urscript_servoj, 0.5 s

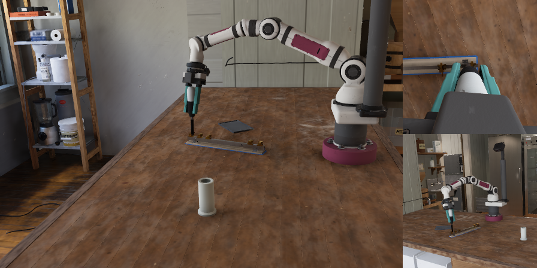R joints 15 59 48 -8 84 -111, 557 -82 131, 11 25 -96, 91 -41 0, 30. Camera 206 1356 516, 20 -93 -31, -98 -20 -4
servoj([0.2634, 1.0284, 0.8430, -0.1349, 1.4703, -1.9312])
rq_move(159)

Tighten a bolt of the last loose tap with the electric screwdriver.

servoj([0.2595, 1.0151, 0.8221, -0.1628, 1.5107, -1.9298])
rq_move(255)
